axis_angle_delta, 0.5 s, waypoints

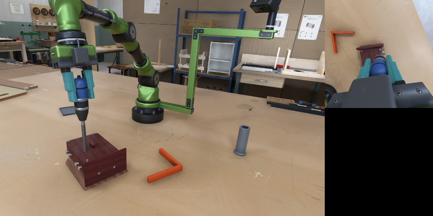R 542 104 279, 7 20 -98, 94 -34 0, 35. Camera 928 512 450, -85 -39 -35, -44 90 5

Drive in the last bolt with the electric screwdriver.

position: 0.0 0.3 -1.7; rotation: 0.40 -0.62 0.68 0.5; gripper: 2.6
